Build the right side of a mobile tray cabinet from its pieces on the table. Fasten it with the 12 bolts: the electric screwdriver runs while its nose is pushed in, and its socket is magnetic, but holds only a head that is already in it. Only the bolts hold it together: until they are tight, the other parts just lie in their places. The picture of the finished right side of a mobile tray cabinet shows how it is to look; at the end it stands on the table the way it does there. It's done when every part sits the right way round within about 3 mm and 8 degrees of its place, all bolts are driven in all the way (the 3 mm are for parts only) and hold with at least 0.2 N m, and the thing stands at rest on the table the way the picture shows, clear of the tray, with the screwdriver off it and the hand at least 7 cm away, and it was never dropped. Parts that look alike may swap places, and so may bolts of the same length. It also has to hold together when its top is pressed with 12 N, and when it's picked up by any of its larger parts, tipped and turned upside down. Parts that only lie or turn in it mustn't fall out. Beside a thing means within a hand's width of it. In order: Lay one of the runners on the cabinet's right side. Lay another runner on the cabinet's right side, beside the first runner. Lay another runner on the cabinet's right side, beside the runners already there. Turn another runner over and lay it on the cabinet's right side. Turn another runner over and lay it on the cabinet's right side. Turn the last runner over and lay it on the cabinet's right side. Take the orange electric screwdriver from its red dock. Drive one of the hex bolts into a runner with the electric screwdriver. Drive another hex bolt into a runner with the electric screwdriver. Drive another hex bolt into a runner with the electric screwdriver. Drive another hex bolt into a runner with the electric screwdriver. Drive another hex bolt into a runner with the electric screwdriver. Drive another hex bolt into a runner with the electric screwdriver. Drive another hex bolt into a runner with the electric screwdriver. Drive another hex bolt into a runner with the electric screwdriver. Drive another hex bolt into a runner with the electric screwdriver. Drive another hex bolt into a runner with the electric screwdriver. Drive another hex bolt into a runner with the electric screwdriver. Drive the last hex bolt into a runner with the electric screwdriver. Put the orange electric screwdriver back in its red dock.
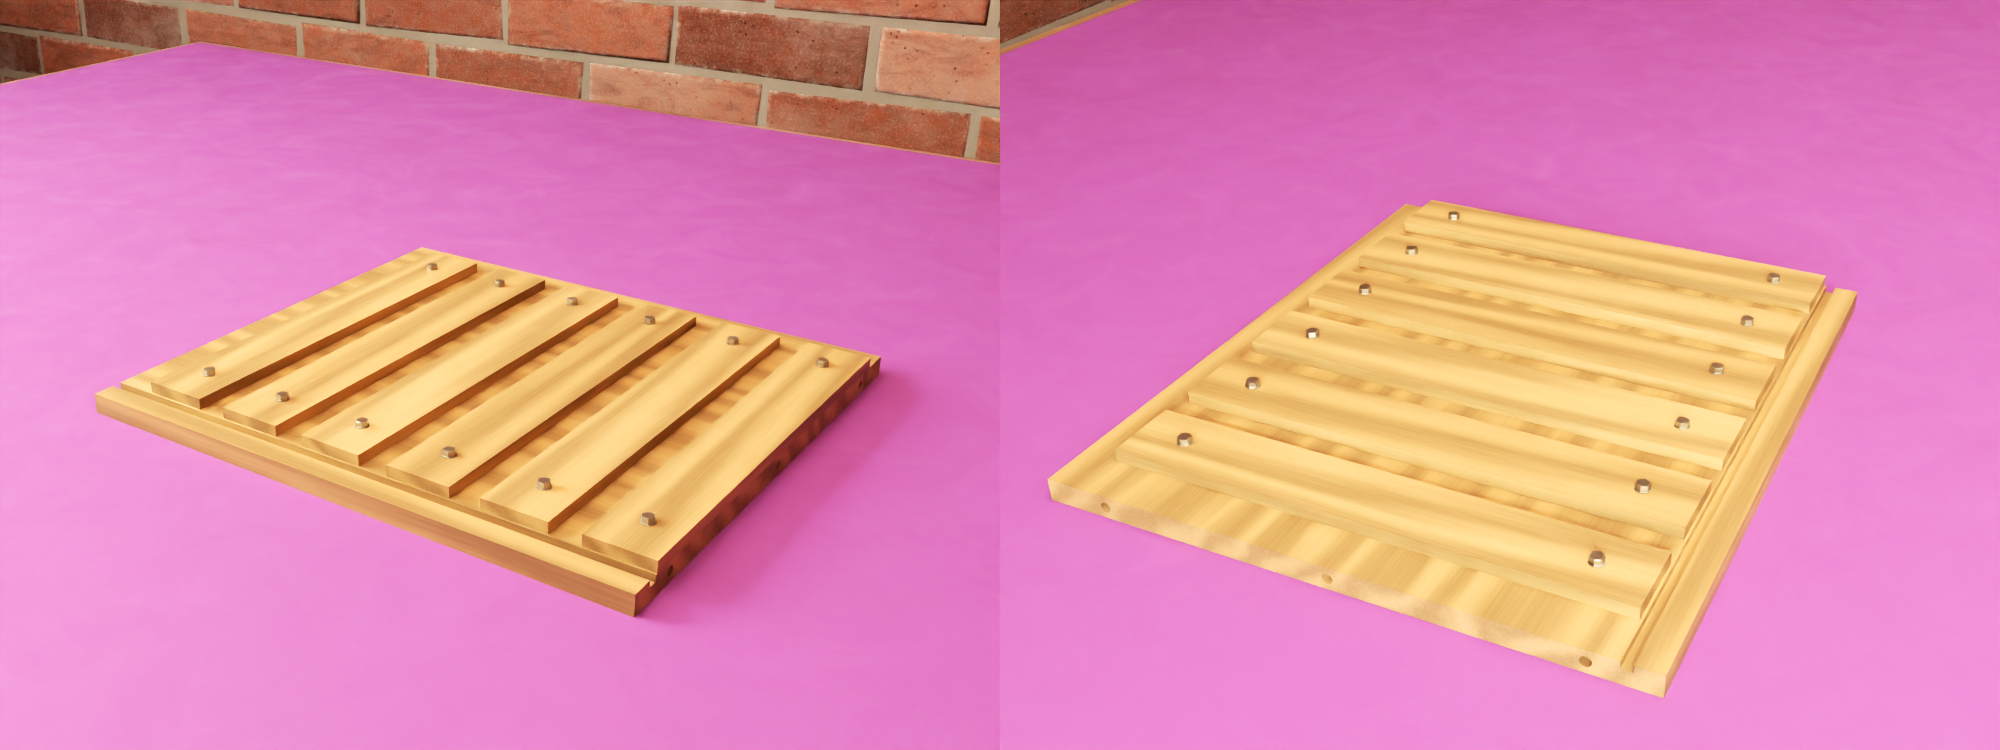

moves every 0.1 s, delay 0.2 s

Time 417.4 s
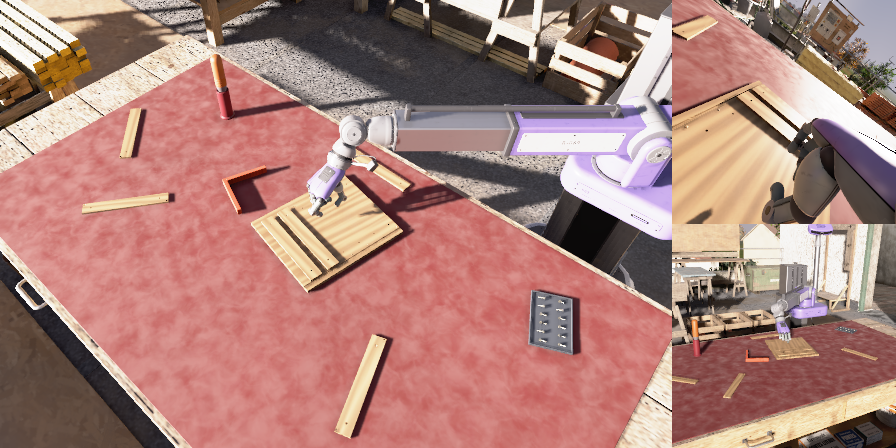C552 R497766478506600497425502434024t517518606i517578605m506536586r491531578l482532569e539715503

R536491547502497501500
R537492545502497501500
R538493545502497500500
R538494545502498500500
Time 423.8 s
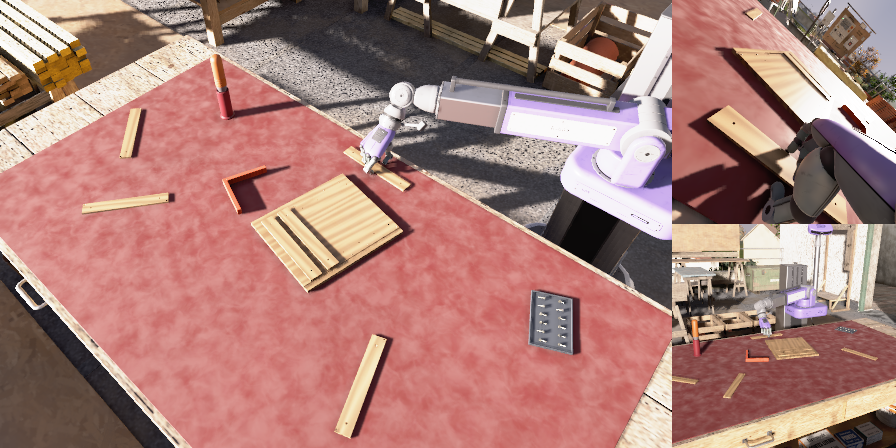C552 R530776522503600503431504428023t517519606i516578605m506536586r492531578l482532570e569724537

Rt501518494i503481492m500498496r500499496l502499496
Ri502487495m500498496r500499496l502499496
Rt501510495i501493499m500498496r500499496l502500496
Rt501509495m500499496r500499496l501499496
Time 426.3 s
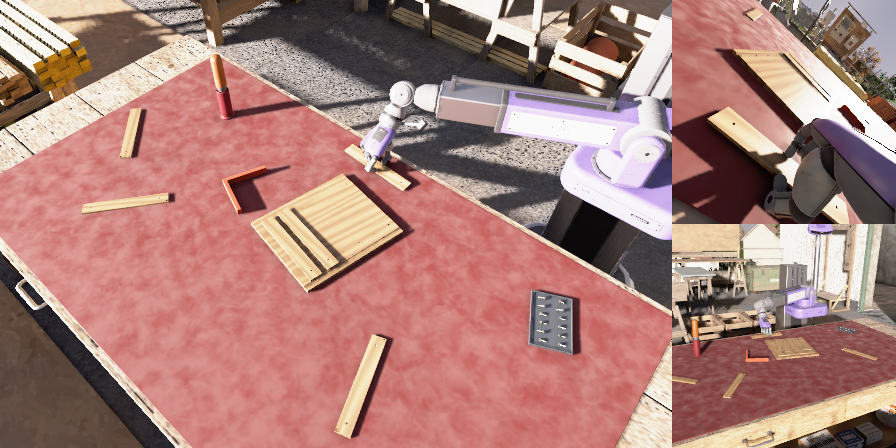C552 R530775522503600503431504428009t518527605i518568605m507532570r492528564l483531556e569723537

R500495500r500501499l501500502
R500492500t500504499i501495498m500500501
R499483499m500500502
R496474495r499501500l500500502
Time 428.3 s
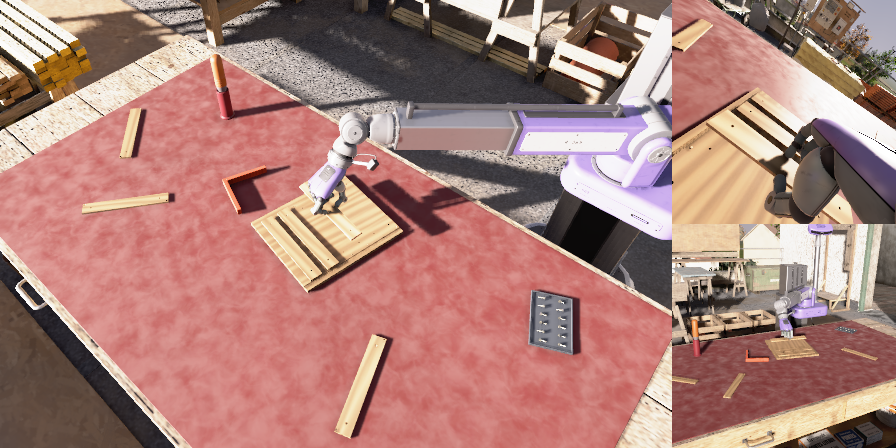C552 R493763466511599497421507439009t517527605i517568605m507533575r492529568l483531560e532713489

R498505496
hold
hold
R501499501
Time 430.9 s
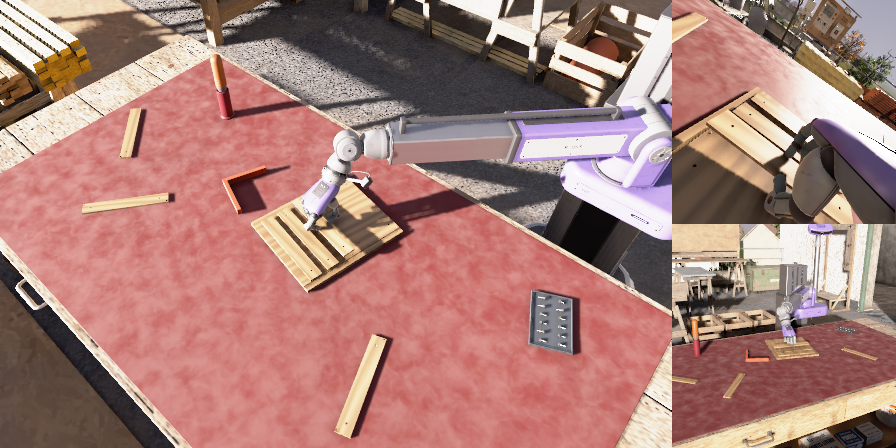C552 R490770462507600495422503438009t517526605i517568605m507533575r492529568l483531560e531719487

R501503500
R500502500
R500501500
hold
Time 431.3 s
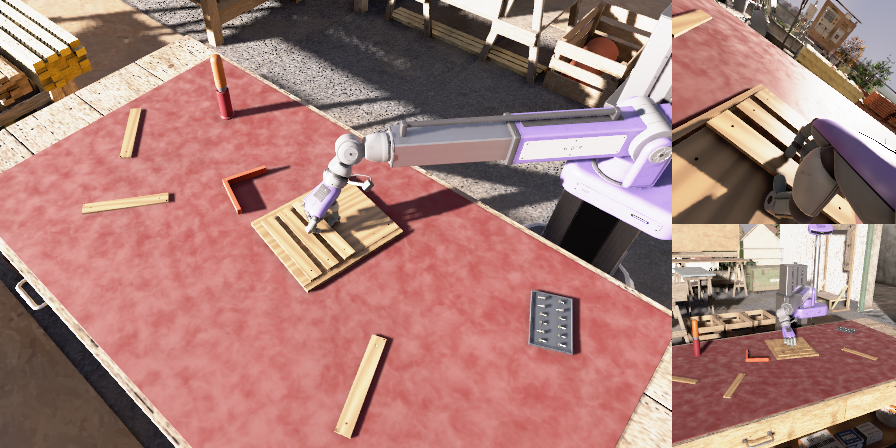C552 R490772462506600495423501436009t517526605i517568605m507533575r492529568l483531560e531722487

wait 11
Rt499504498
hold
hold
hold
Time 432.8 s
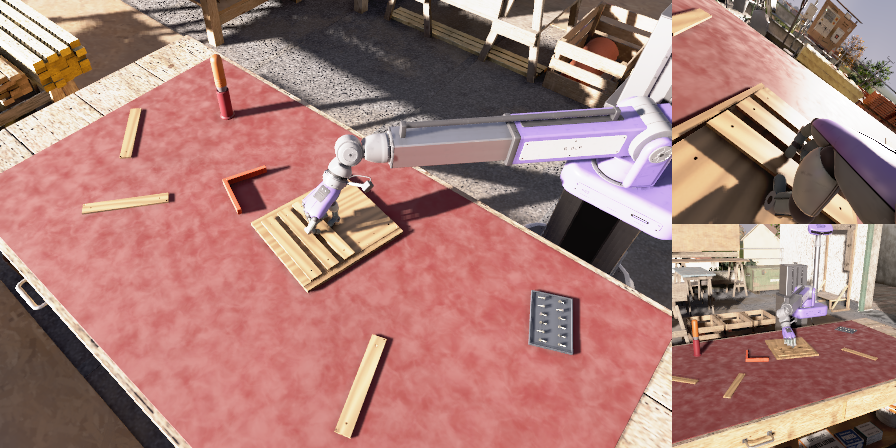C552 R490773462506600495423501436009t517526605i517568605m507533575r492529568l483531560e531722487

Rm500500499r500500498
hold
R501499501r500500497
Rl501500500
Ri501495498
hold
Rl500500501
hold
R501500500
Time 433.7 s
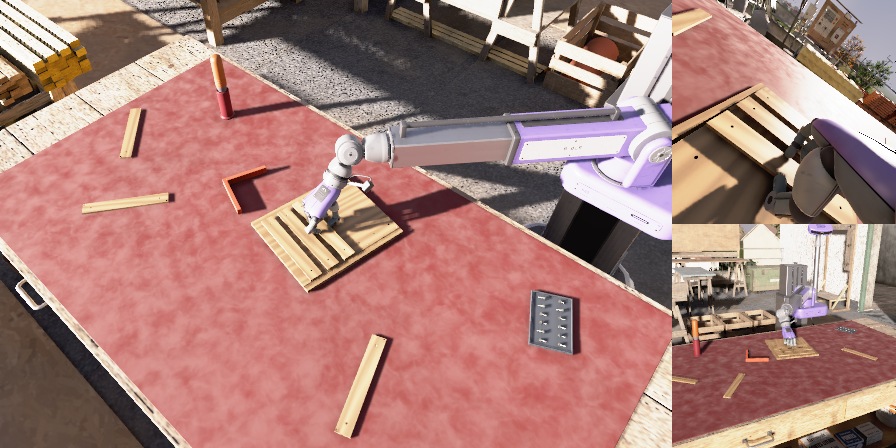C552 R490773462506600495423501437009t517526605i518568605m507533574r492529566l483531559e531722487

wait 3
R501500501m500500499
hold
R500500500l501500500
hold
R500500499t500504499
R499500499r499500498
hold
R500500500
hold
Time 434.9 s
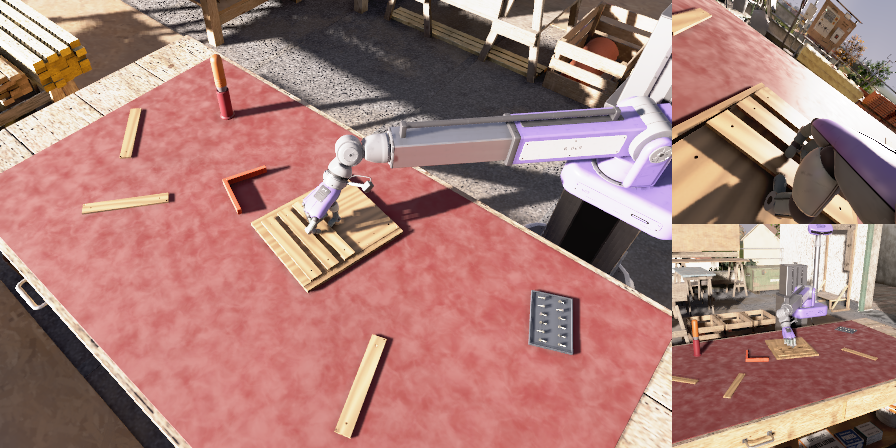C552 R490773462506600495423501437009t518526605i518568605m507533573r492529566l483531559e531722487

R502500501
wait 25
Rt499503499i500497499r500500499l500500501
Rt500501500i500499500r500500499l500500501
Rt500499500i500501500r499500500l501500500
Rr499500500l501500500
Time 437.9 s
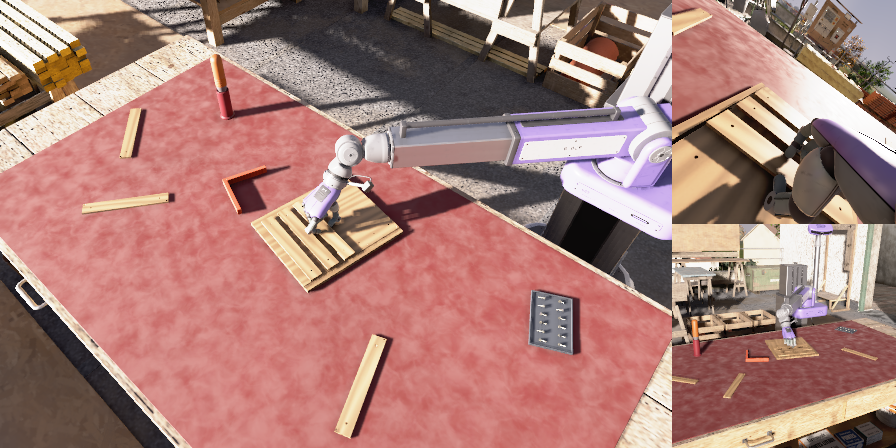C552 R490773462506600495423501436009t518526605i518568605m507533573r492529566l483531559e532722487

Rt500498500i500501500r500500499
R500499500t500498500i500502500r500500499
Rt500497500i500503500
Rt500498500i500504500
Ri500502500
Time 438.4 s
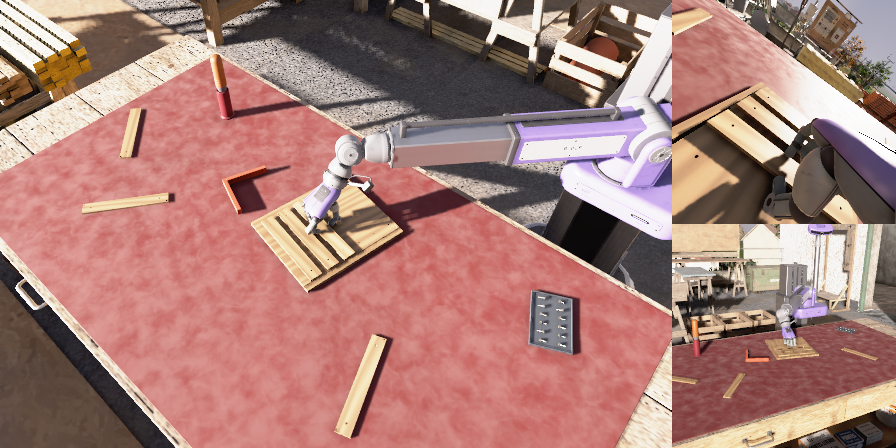C552 R490773462506600495423501436012t518524605i518569604m507533573r492529566l483530558e532722487

R501499500
Ri499500501m500501506r500500503l500501504
Rt499501500m500502508r500501506l500500505
Rm500502508r500501506l500501509
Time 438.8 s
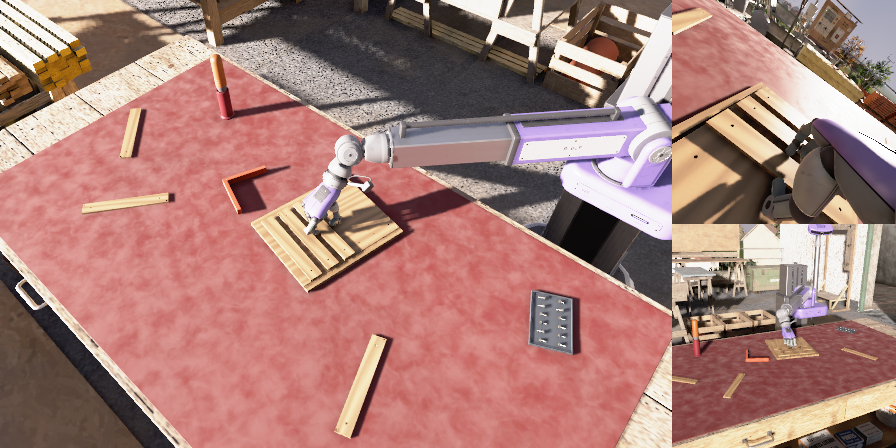C552 R490773462506600495423501436015t518522605i517572605m507533574r492529567l483531559e531722487

Rm500502507r500502505l500501507
Rm500501505r500501503l500501505
Rm500501504r499501503
Rl500501502
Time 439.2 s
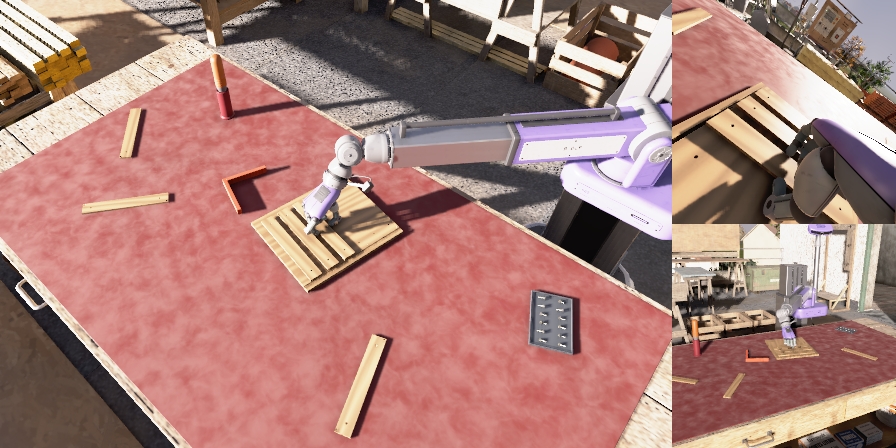C552 R490773462506600495423501436016t517523605i517573605m507536584r492531575l482531567e531722487

Rr500500502l500501502
Rr500500501l500501502
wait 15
R501498500
R501496500
R500494500
R499491501
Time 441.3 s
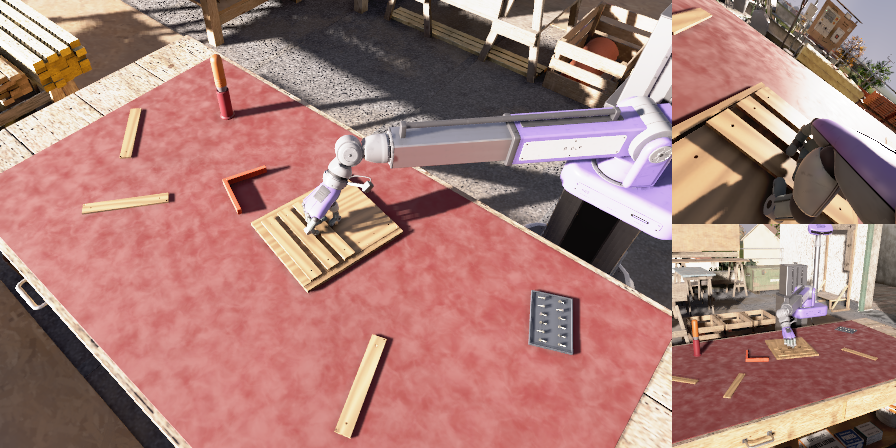C552 R490773462506600495423501436016t517523605i517572605m507536586r491531578l482532570e531722487

R499487501
R500484501
R502485500
R502489500
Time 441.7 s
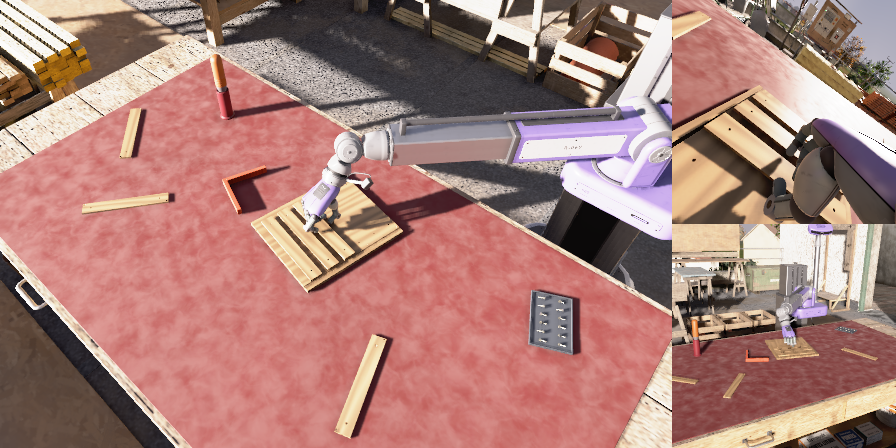C552 R490769462506600495423501436016t517523605i517572605m507536586r491531578l482532570e531718488

hold
R501497500
hold
R501499500
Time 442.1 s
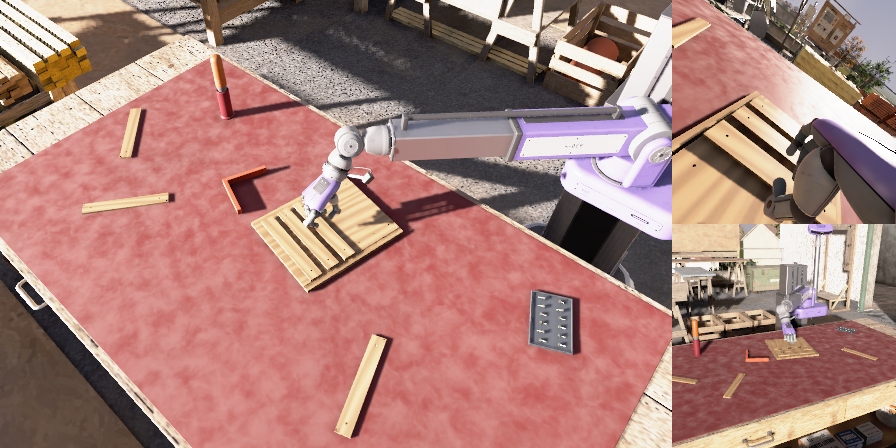C552 R490766462506600495423501436016t517523605i517572605m507536586r491531578l482532570e531716488

hold
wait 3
B500497500
B500485500
B501469500
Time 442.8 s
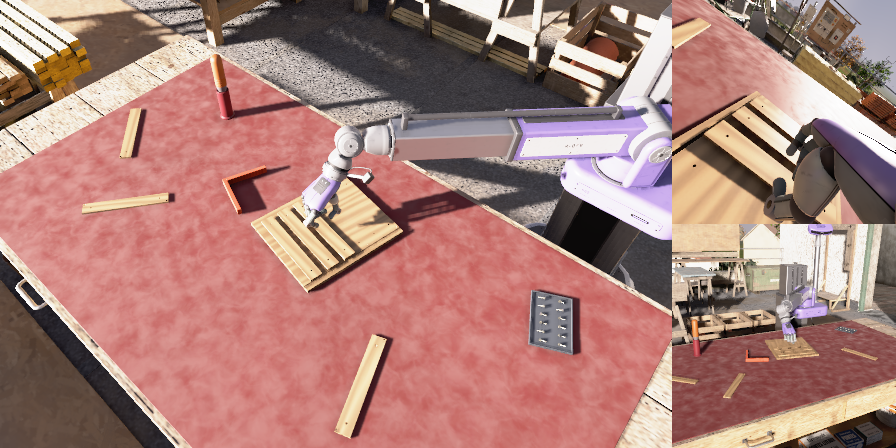C552 R490766462506600495423501436016t517523605i517572605m507536586r491531578l482532570e531716488

B501457499
B501452499
B500452500
B500461500
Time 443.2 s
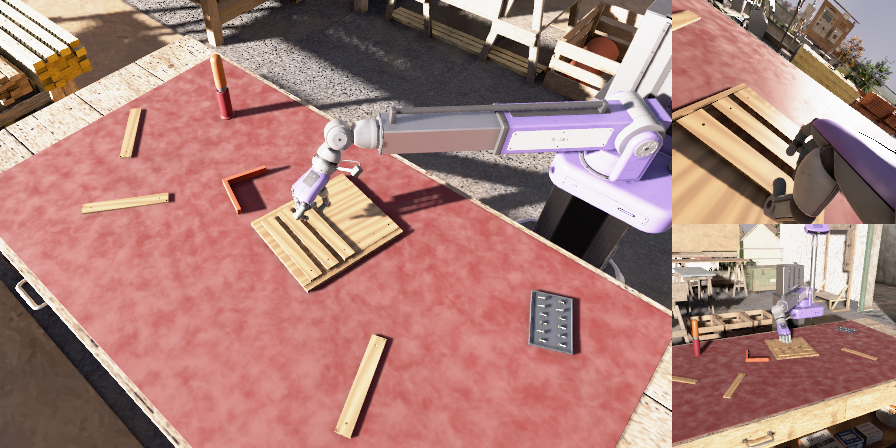C552 R481766470506600495423501437016t517523605i517572605m507536586r491531578l482532570e523716495

B500475500
hold
hold
hold
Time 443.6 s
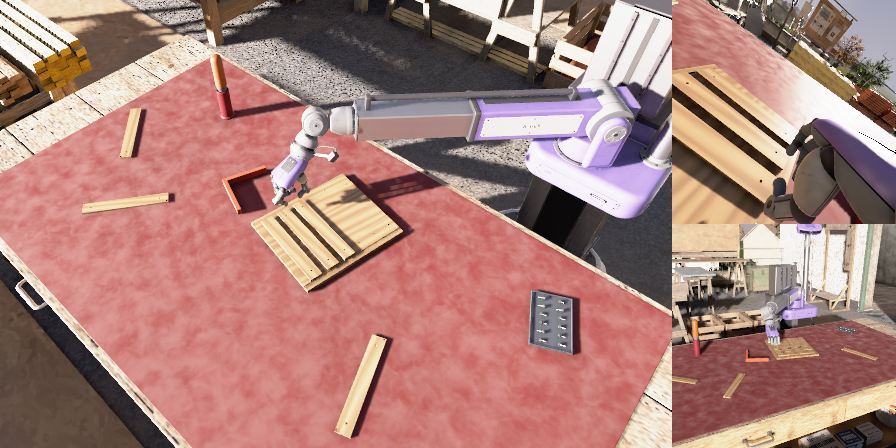C552 R468766482506600495423501437016t517523605i517572605m507536586r491531578l482532570e510716506

hold
hold
hold
hold
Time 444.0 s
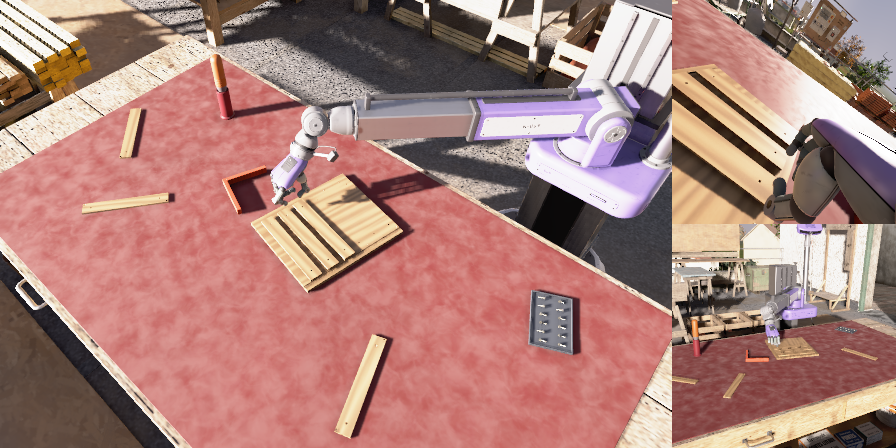C552 R469766481506600495423501437016t517523605i517572605m507536586r491531578l482532570e510716506

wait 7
Rt500498500i500502500
R501497500t499495502i499506500
R501494501501500500500
R502486501502501501500t500497501
R503478500504502502500
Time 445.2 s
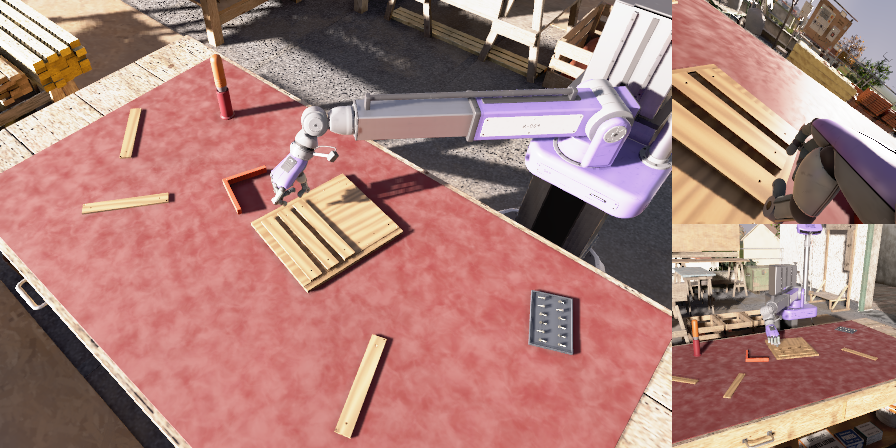C552 R469766481506600495423501437019t517521605i517575605m507536586r491531578l482532570e510716506

R505474500505503502500
R505475501505503501500
R504482502503502501500
R502488502502501501500
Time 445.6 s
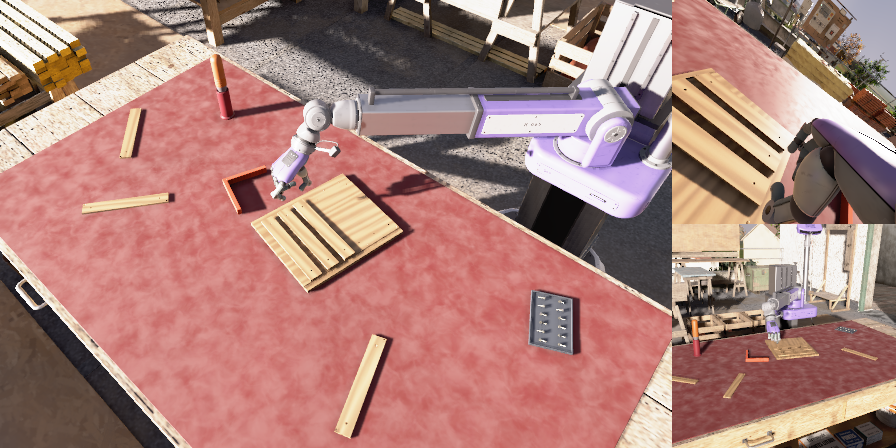C552 R470758482504600500421503439024t516518606i516578605m507536586r491531578l482532570e513707504

hold
R501497500
hold
R501499500
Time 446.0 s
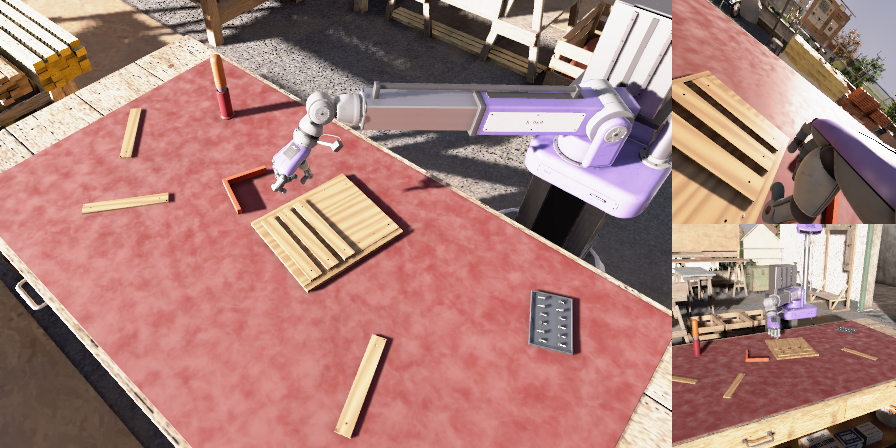C552 R470754482503600503420504440024t516518606i516578605m507536586r491531578l482532570e514704503

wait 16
R502499499
R504500498
R510501492
R517503485
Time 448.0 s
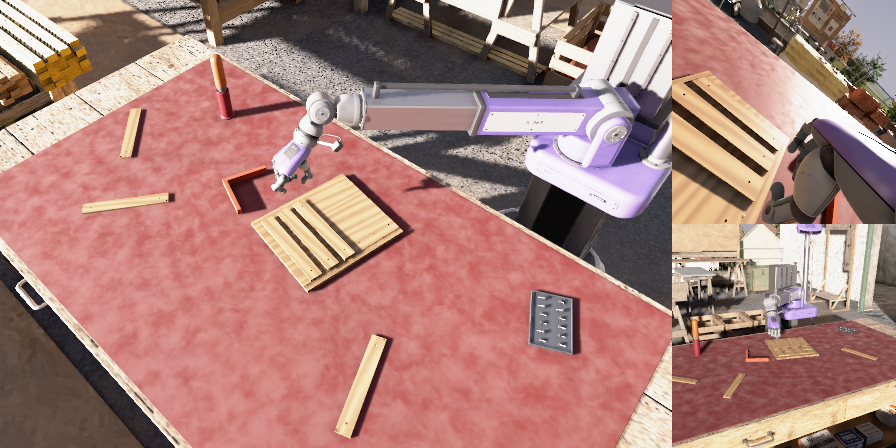C552 R471754482503600503420504440024t516518606i516578605m507536586r491531578l482532570e514704503

R526505476
R533506471499500501500
R539507468
R542508469499500501500
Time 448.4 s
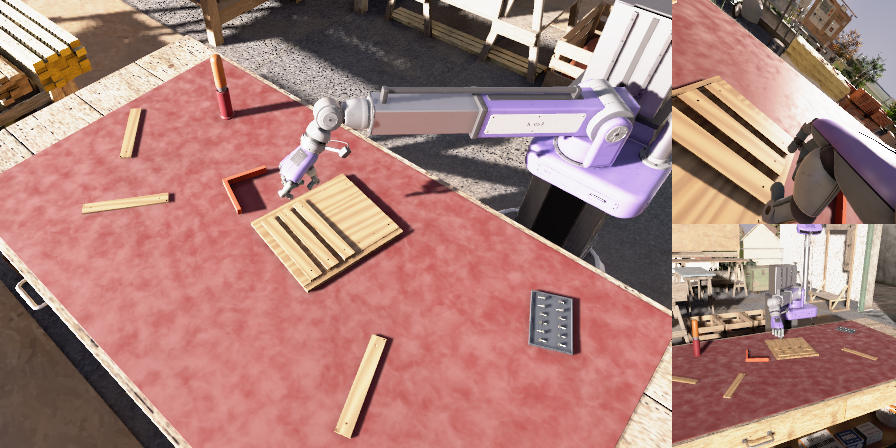C552 R478755475503600503420504440024t516518606i516578605m507536586r491531578l482532570e523707496

R541509469
R539510469499500501500
R534509471
R530508474499500501500
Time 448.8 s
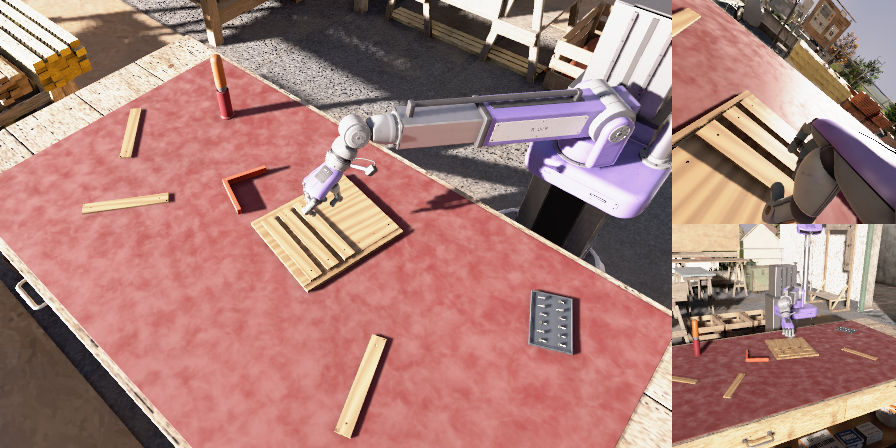C552 R494759463501600502420502440024t516518606i516578605m507536586r491531578l482532570e540710487

R524507480
R517505487
R510502492
R504500497
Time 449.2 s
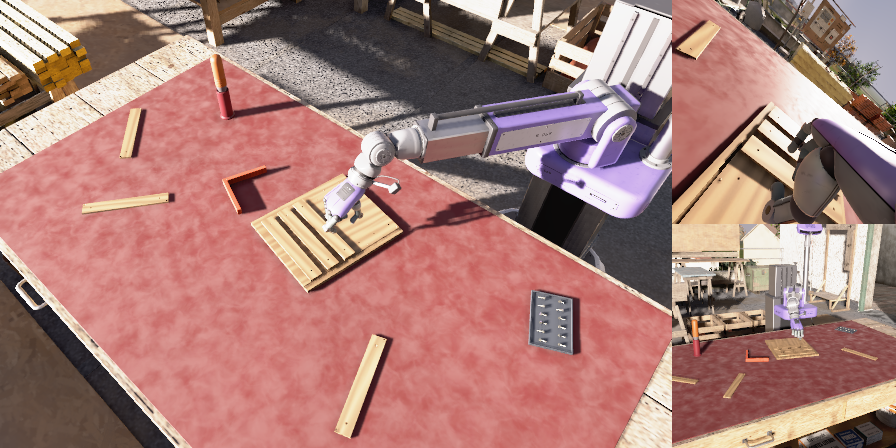C552 R504762454499600501420500440024t516518606i516578605m507536586r491531578l482532570e548713481

hold
hold
hold
hold
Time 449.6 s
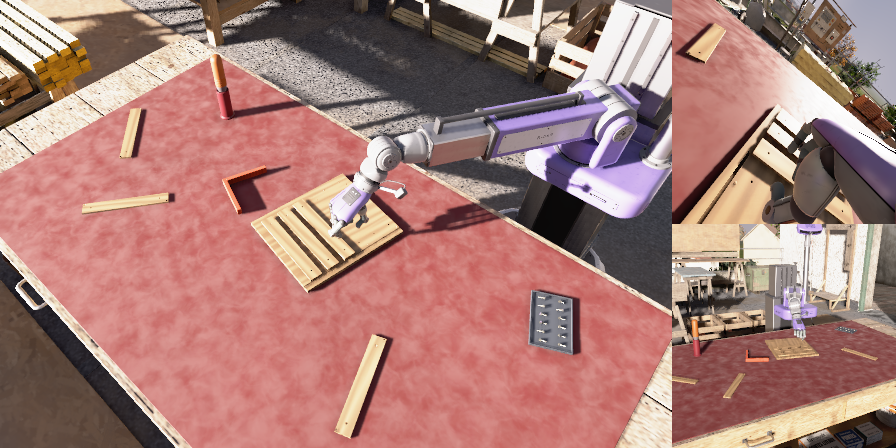C552 R507763452500600501420500440024t516518606i516578605m507536586r491531578l482532570e550714480

R501499500
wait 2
Rt500504499i500498504
Rt501514493i500487512
Rt502522483i500481514
Rt503520478i502475508l499500501
Rt502512483i502483502
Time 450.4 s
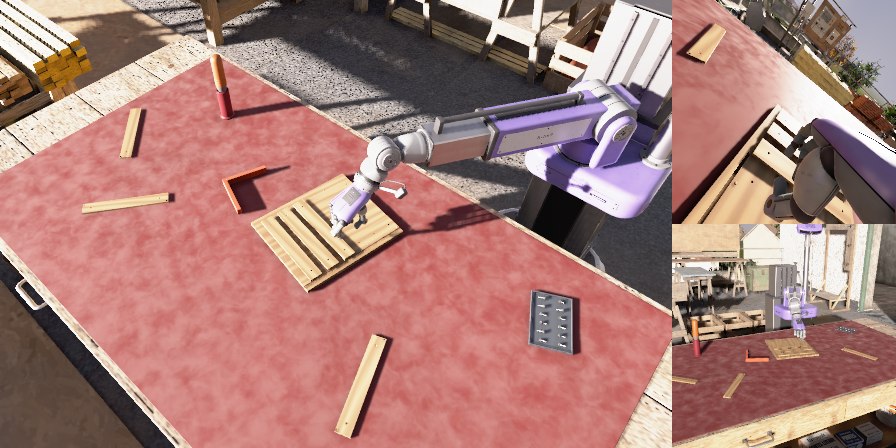C552 R507763452500600501420500440011t517528602i516571615m507536586r491531578l482532570e550714480

Rt501505490
Rt501502496i500497499
Rt501501498
Rt501501498
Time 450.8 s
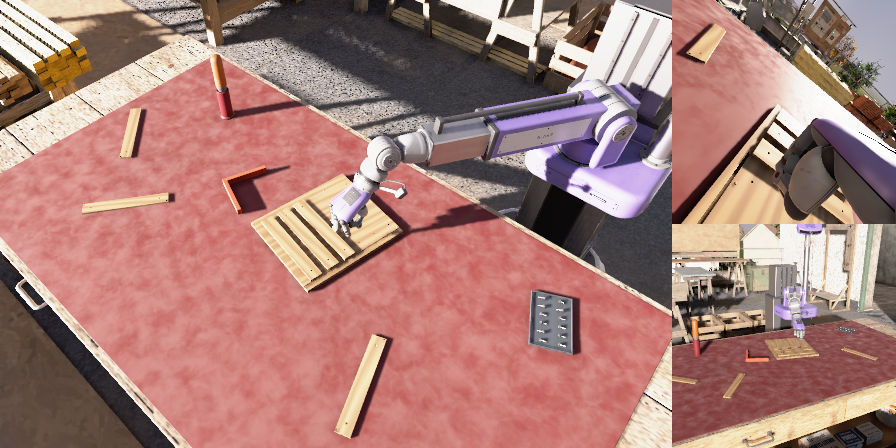C552 R507763452500600501420500440000t520544582i518550619m507536586r491531578l481532571e550714480

hold
Ri500499500
hold
R501502500
R501505500
R501508500
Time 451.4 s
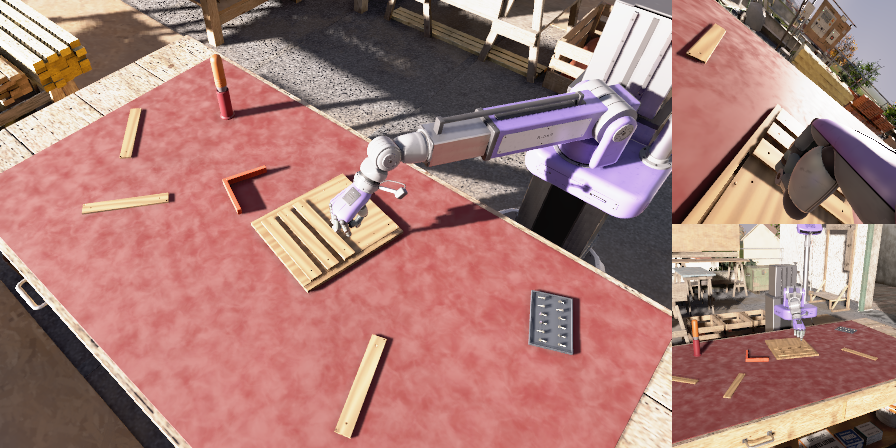C552 R507763452500600501420500440000t521544581i518549619m507536586r491531578l480532571e550714480

R502510501
R501510501
R500508501
R500506500
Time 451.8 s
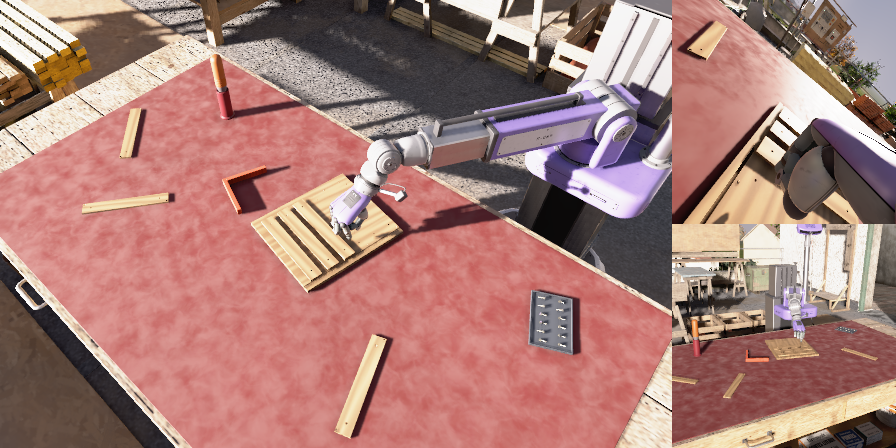C552 R507767452500600501420500440000t521544581i518549619m507536586r491531578l480532571e551717480

R500504500
R501502500
R501501500
hold
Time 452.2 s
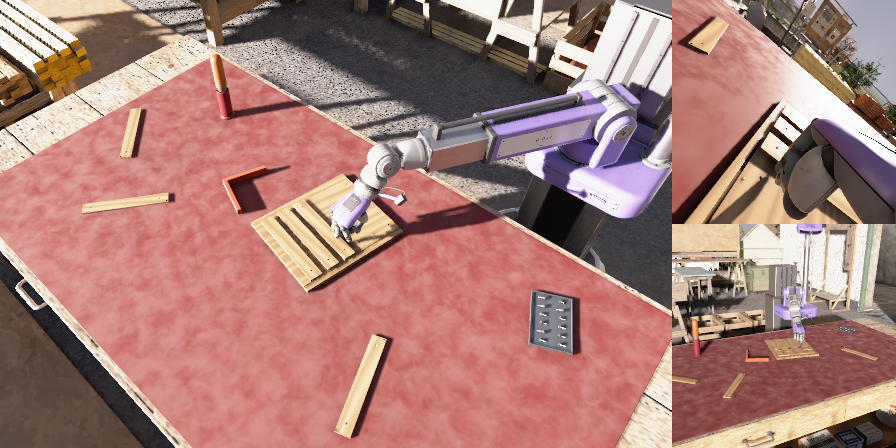C552 R507769452500600501420500440000t521544581i518549619m507536586r491531578l480532571e551719480

hold
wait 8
R500500500
R501501500
R500501500
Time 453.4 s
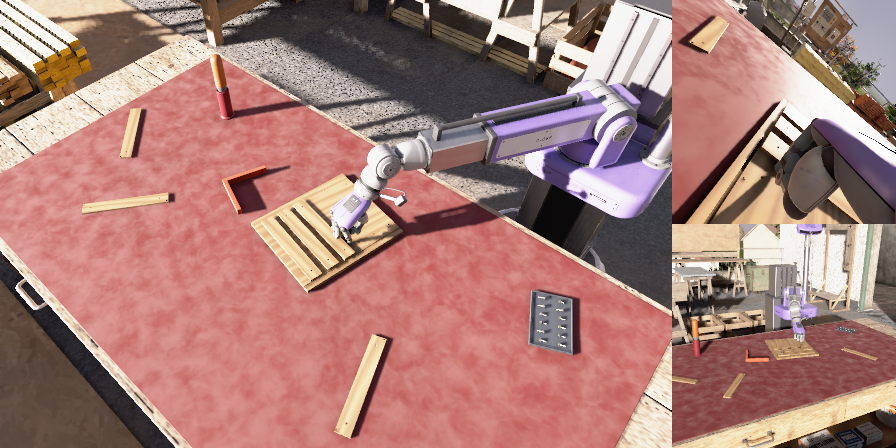C552 R507770452500600501420500440000t521544581i518549619m507536586r491531578l480532571e551719479

R500501500
R499501500
hold
R499501499i500501500
